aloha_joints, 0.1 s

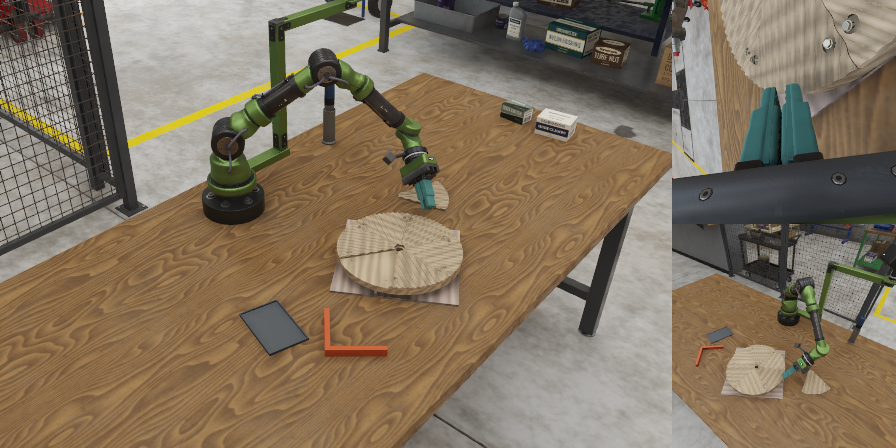R joints -45 48 9 89 -95 79 -10, 449 277 76, 68 -46 -57, -68 -11 -72, 6. Camera 1272 -1065 1079, -53 63 -57, 76 65 2
[-0.792, 0.836, 0.152, 1.545, -1.657, 1.378, -0.182, 0.07]

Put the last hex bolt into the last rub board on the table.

[-0.839, 0.863, 0.136, 1.521, -1.686, 1.389, -0.309, 0.04]
